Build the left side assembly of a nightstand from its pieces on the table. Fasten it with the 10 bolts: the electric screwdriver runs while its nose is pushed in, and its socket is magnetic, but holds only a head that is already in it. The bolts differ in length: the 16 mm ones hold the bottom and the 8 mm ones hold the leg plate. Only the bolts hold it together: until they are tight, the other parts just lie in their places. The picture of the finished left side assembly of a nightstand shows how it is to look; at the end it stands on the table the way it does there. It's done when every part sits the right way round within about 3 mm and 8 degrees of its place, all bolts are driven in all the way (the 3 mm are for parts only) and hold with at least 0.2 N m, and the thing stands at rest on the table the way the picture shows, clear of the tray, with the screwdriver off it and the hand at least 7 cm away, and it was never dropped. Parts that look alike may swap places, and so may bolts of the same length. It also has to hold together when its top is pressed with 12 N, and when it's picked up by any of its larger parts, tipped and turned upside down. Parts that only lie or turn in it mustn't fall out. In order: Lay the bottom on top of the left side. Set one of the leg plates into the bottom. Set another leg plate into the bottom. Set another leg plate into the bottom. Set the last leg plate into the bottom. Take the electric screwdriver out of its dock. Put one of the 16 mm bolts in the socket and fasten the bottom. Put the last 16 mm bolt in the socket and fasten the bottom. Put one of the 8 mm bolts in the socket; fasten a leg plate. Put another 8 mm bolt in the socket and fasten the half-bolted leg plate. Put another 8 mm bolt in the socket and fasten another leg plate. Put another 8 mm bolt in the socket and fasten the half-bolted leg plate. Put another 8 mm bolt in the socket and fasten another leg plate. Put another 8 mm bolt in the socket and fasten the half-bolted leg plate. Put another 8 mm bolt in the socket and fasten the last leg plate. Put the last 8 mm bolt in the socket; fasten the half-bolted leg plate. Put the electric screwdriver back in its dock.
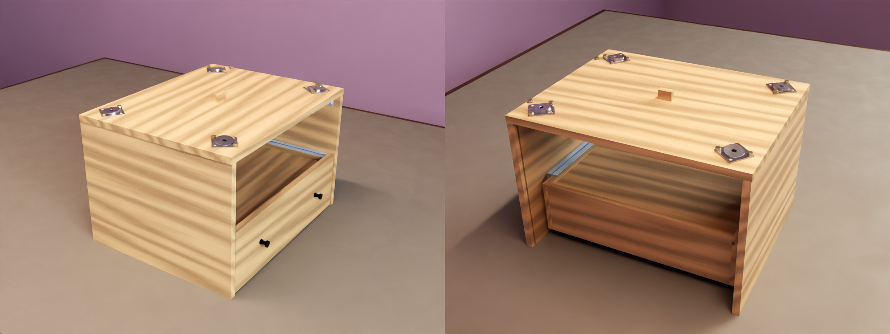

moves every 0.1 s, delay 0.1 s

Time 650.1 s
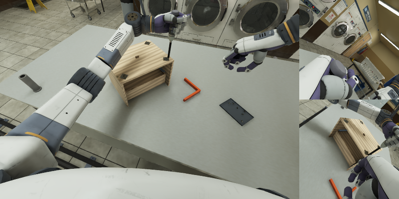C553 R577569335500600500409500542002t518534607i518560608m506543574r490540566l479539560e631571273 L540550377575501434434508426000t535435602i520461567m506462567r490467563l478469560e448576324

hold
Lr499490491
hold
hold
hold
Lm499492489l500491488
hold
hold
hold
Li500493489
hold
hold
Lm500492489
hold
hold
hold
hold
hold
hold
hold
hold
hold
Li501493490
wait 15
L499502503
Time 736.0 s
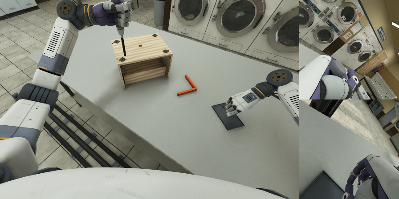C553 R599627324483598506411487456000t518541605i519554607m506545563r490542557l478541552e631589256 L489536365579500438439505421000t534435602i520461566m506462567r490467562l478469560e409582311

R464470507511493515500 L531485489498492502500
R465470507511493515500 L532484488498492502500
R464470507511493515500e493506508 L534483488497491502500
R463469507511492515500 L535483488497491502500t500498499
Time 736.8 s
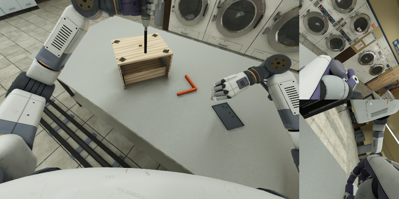C553 R567600331443578526432473432000t518541605i519554607m506545563r490542557l478541552e624595263 L517523357591499458458496409000t535435601i520461566m506462566r490467562l478468560e408573314

R464472506511493515500 L534483489497491502500
R464471507512493515500 L534483489497491502500
R464471508511493514500 L534484489497491502500
R463471508511492514500 L533485489498491502500t499498499
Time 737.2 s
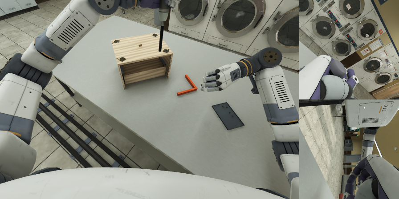C553 R551587334425559531446471421000t518541605i519554607m506545563r490542557l478541552e616599271 L531516353595499469469491405000t535435601i520461566m506462567r491467563l478468560e411560319

R463471508511492515500e475505523 L532486489498491502500
R464471508511493515500 L528490490497492502500
R466473508510494514500 L522497491498494501500r499490491
R472478506509495511500 L514504493499496501500
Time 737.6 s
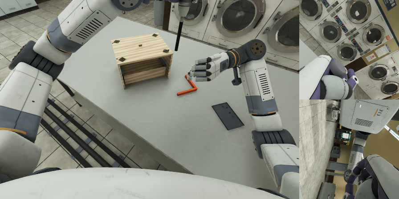C553 R535574338412537529460475412000t518541605i519554607m506545563r490542557l478541552e605602281 L544512349598500480480488403000t535435602i520461566m506462567r491467563l478468560e422554324

R479484504506496508500i501497499 L508510494499498501500
R487490503504498505500 L504512495499498501500l499490488
L503514495m499492489
Rt500503499 L501512496t499498499
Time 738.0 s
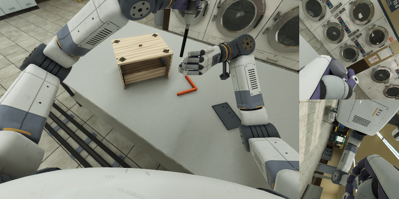C553 R527568339407526527467478408000t518541605i520554607m506545563r490542557l478541552e597603286 L547516346599500484484486402000t535435602i520461566m506462566r491467562l478469560e427557325

L500511497
L499507498
hold
L500501499
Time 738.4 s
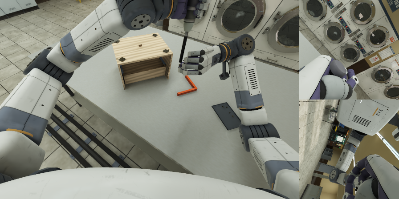C553 R527568339407525527467478408000t518541605i520554607m506545563r490542557l478541552e597603287 L547520345599500484484486402000t535435602i520461566m505462566r491467562l478469560e426561324

hold
hold
Lt499497499
Lm500492490
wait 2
L500499500
Ri500497498
hold
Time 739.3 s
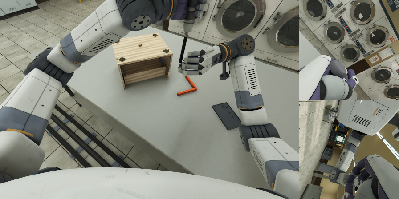C553 R527568339407525527467478408000t518541605i520554607m506545563r490542557l478541552e597603287 L547520345599500484484486402000t535435603i520461566m505462567r491467562l478469560e426561324

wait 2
Lt499497497
hold
Lm500492489
hold
Li500493491
Rt501503499
hold
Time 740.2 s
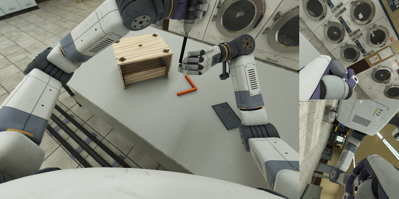C553 R527568339407525527467478408000t518541606i519554607m506545563r490542557l478541552e597603287 L547520345599500484484486402000t534434601i520460566m505462566r491467562l478469560e426561324

hold
Lt500498499l500490488
Li501493490
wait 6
Lm501492490
hold
Ll499490488
Lt499498499i501493490
hold
Lm500492490
hold
Lm499492490
L500500501500497502500
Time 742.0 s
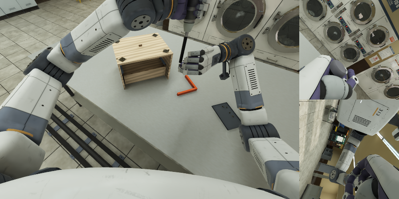C553 R527568339407525527467478408000t518541606i519554607m506545563r490542557l478541552e597603287 L547520345599500484484486402000t535435602i520460566m506462567r491467563l478469560e426561324

L501500503500492503500
L502501504501487504500e511495503
L502501506501483504500
L501501507502481504500
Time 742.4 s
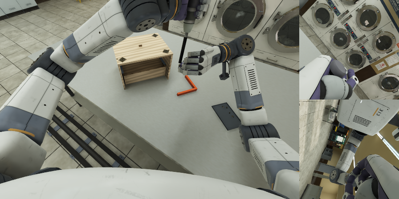C553 R527569339407525527467478408000t518541606i519554607m506545563r490542557l478541552e597603286 L548521347600504497497487401000t535435602i520460566m505462567r491467563l478469560e429561325

L500502508502480505500e520490505
L500501508501481505500
R500499500 L499500507501483504500
L499501505500488503500
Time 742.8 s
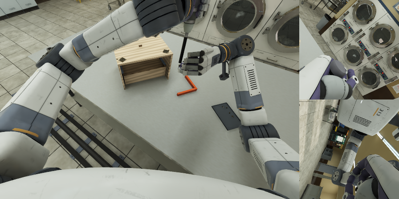C553 R527569339407525527467478408000t518541606i519554607m506545563r490542557l478541552e597603286 L547522352597509524525489404000t535435602i520460566m505462567r491467563l478469560e436557327

L500500502500494502500
hold
hold
Lm500493489
hold
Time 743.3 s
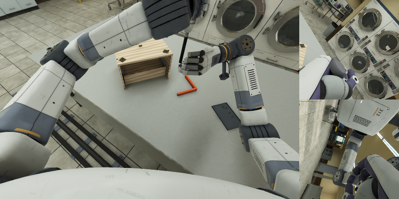C553 R527569339407525527467478408000t518541606i519554607m506545563r490542557l478541552e597603286 L547522353594510532533490406000t535435602i520460566m505462566r491467562l478469560e440555327

hold
Ll500490488
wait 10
Ll499490488
Rt500503498
Lm500492490
hold
Ri500497499
hold
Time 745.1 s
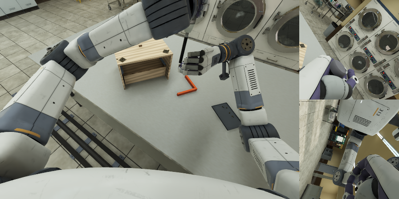C553 R527569339407525527467478408000t518541606i519554607m506545563r490542557l478541552e597603286 L547522353594510532533490406000t535435602i520460566m505462566r491467562l478469560e440555327

hold
hold
hold
L500501500
L500503500i501493489e497500500
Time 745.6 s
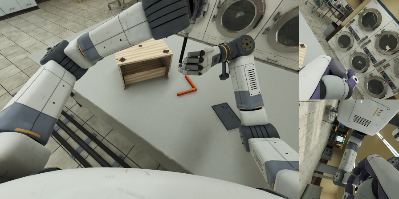C553 R527569339407525527467478408000t518541606i519553607m506545563r490542557l478541552e597603286 L547522353594510532533490406000t535435602i520460566m505462567r491467563l478469560e440555327

L499505499
L499504499
hold
L500501500
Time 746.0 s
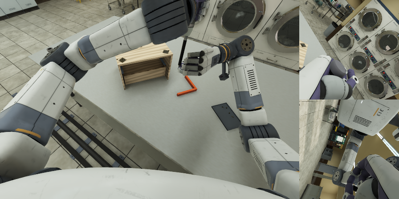C553 R527569339407525527467478408000t518541606i519553607m506545563r490542557l478541552e597603286 L547524353594510532533490406000t535435602i520461566m505462567r491467562l478469560e440557327

hold
L500501499
R500500500500498501500
R500500500501494501500 Ll500490488
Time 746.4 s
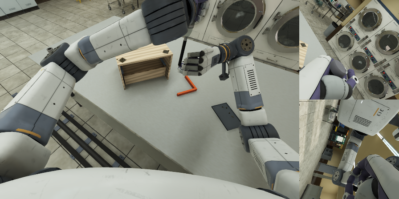C553 R527569339407525527467478408000t518541606i519553607m506545563r490542557l478541552e597603286 L547525353594510532533490406000t535435602i520461566m505462567r491467562l478469560e440557327

R500499500501491502500
R500499501500490502500 Li501493490
R500500500500495501500 L499500500t499497498
R500500499500503499500t500504498
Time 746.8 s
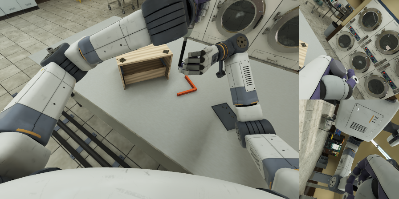C553 R528569339404523516479478405000t518541606i519553608m506545563r490542557l478541552e594602289 L547525353594510532533490406000t535435602i520461566m505462567r491467562l478468560e440557327

R500499498500510498500 L500500499
R500499498500512497500 Lr498490491
R500500499499512497500
R500500499499510498500
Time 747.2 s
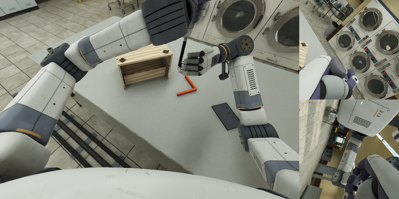C553 R527569339408526528466479408000t518541606i519553608m506545563r490542557l478541552e596603287 L547525353594511532533490406000t535435602i520461566m505462567r490467562l478468560e439557327

L499501500
R500500500500499501500 L500501500r499490491
R500499501500496501500 Ll499490488
hold
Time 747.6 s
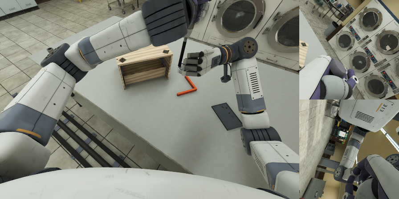C553 R528569339410527533461478411000t518541606i519554608m506545563r490542557l478541552e598604284 L547525353594510532533490406000t535435602i520461566m505462567r490467562l478468560e440558327

L500499500
Ri501497498 L500497500
L500496500
R500500499500499500500 L500495501
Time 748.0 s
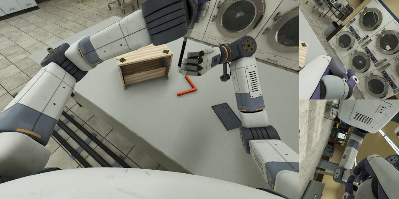C553 R527569339409526531463478410000t518541606i519554608m506545563r490542557l478541552e598604285 L547525353594511532533490406000t535435602i520461566m505462567r490467562l478469560e440557327

L500494501
L500493501
L500495500
L500497500
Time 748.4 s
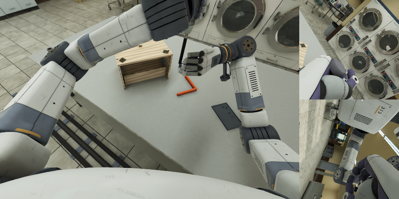C553 R527569339408526530464478409000t518542605i520553607m506545563r490542557l478541552e597604285 L547523353594510532533490406000t535435602i520461566m505462567r490467562l478469560e440556327

L500500500
L500500500
hold
hold
hold
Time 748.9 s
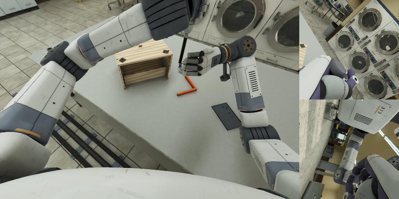C553 R527569339408526530464478409000t518542605i520553607m506545563r490542557l478541552e597604285 L547522353594510532533490406000t535435602i520461566m505462567r490467562l478469560e440556327

hold
hold
Lr499490492
hold
hold
hold
hold
hold
Ll500490488
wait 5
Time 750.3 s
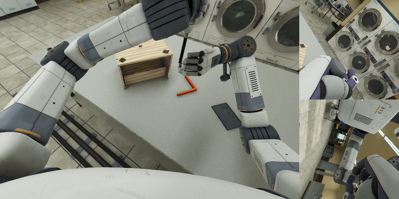C553 R527569339408526530464478409000t518542605i520553607m506545563r490542557l478541552e597604285 L547522353594510532533490406000t535435602i520461566m505462567r491467563l478468560e440556327

hold
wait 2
Lr500490491
Li500493490
hold
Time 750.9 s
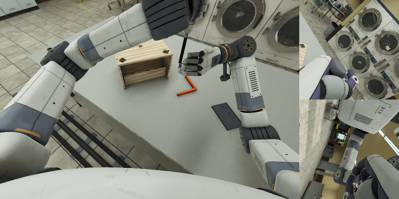C553 R527569339408526530464478409000t518542605i520553607m506545563r490542557l478541552e597604285 L547522353594510532533490406000t534435602i520460566m505462567r491467562l478468560e440556327

Lt499498499r499490491
Lm500493489
hold
Li501493490
hold
hold
Lr498490491
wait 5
Lt500497498l499490489
Lm500492490
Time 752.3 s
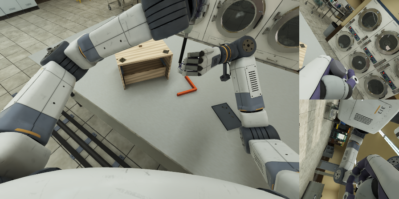C553 R527569339408526530464478409000t518542605i520553607m506545563r490542557l478541552e597604285 L547522353594510532533490406000t534435602i520461566m506462566r490467562l478468560e440556327

hold
Lr499490492
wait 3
Ll499490488
hold
hold
Lt499497498i501493491
Ll500490488
hold
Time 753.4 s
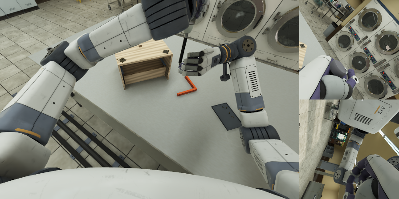C553 R527569339408526530464478409000t518542605i520553607m506545563r490542557l478541552e597604285 L547522353594510532533490406000t535435602i520460567m506462567r491467563l478468560e440556327

hold
Lr499490491
hold
hold
hold
Li501493490
hold
hold
Lt499498498
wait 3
Lt499498499
hold
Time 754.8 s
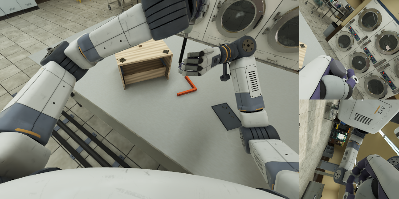C553 R527569339408526530464478409000t518542605i520553607m506545563r490542557l478541552e597604285 L547522353594510532533490406000t535434601i520460567m506462567r491467563l478468560e440556327

hold
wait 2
Lt499498499
hold
hold
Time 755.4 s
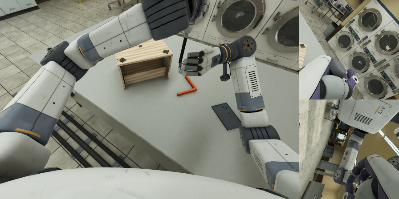C553 R527569339408526530464478409000t518542605i520553607m506545563r490542557l478541552e597604285 L547522353594510532533490406000t534435602i520460567m506462567r491467563l478468560e440556327

Lm499493489l499490487
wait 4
Lt500498499
hold
Lm500492489
hold
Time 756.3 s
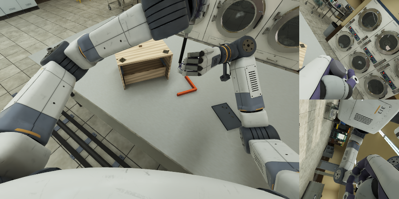C553 R527569339408526530464478409000t518542605i520553607m506545563r490542557l478541552e597604285 L547522353594510532533490406000t535435602i520460566m505462566r491467562l478469560e440556327

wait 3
Lt499497499
Lm500492490
hold
Ll500490488
hold
Li501493489
Lt499497498
hold
hold
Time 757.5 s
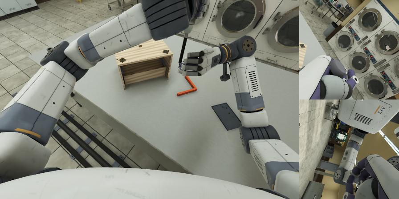C553 R527569339408526530464478409000t518542605i520553607m506545563r490542557l478541552e597604285 L547522353594510532533490406000t535435603i520461566m505462566r491467562l478468560e440556327

hold
Lm501492490
hold
R501499499 L500498500t499497497
R507498498t500500499i500500499m500499503r500499502l500500501 L499494501
R514496496499501499500t500496500i499504500m500498507r500498506l500499503 L496490503500501500500
R521496494496504498500t500493501i499506501m500500508r500499505l501498507 L485492509501505500500m500492490
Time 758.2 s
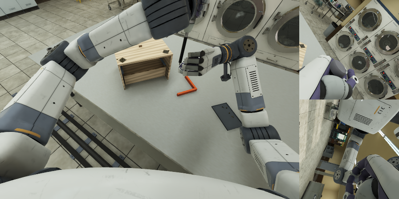C553 R529568339408526530464478409000t518542605i520553607m506545564r490542557l478541552e598604285 L547522353594510532533490406000t535434602i520461566m506462566r491467562l478468560e440556327

R524496494493507496500i499506501m500501505r500499503 L473497514501510499500i501493490e459509493
R523498496490510494500t500496501m500501503r500500502 L460506519502514499500
R521498497488512493500m500500502r500500502l500500502 L452511520503516498500m499493490e435517479
R521500497487513493500r500500502 L449515522503517498500t499498499l499490488
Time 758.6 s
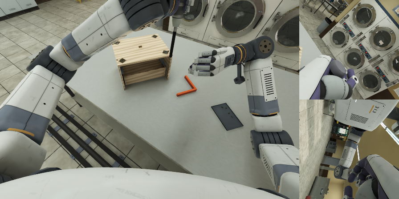C553 R538568337413534536454473415002t518535606i518559608m506544572r490540562l479539559e605603280 L538521358598508520521492403000t535434601i520461566m506462566r491467562l478468560e426560325

R521499497487513493500m500500501r500500502 L452513520503517498500
R518500498489511494500m500499501r500500502 L459511517503515498500e451494475
R515499498491509495500 L465509515503512498500
R514499498492508495500 L469508514502510499500
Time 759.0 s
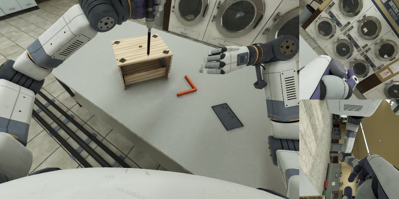C553 R546568336423548543438465430003t518534606i518560608m506544573r490540565l479539560e615599273 L520526365600505500500495400000t534435601i520461566m505462566r491467562l478469560e403562314

R514499499492508495500 L469508515502510499500e485506487
R514500499491508495500 L469509514502510499500e498528492
R514500499491509495500 L469510514502512499500
R516500499490510495500 L465512516503514499500
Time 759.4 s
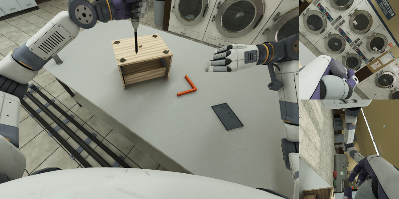C553 R553568336434560545427461444002t518534606i518560608m506543574r490540566l479539560e620595270 L505530371599503483483499401000t534435602i520461566m505462566r491467562l478469560e395565308

R519500498489512494500e518483486 L458512519504516498500
R520500498488513493500 L459514516504515498500l500490488
R521500498487513492500 L465515513504513498500
R521499499487513493500 L478518509502510499500
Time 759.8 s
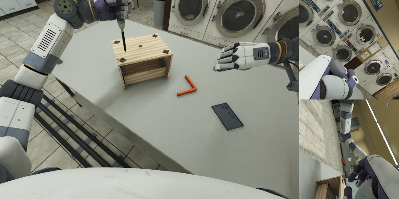C553 R561569335447573544416461463002t518534606i518560608m506543574r490540566l479539560e627589265 L489535378593501464464504407000t534435602i520461566m505462566r491467562l478469560e400576308

R521499500487513492500 L488520506501506500500
R521500500487513492500 L496518502501503500500m500492490
R521500499487513493500 L498514500i500493490
R521500499487513493500 L500509499
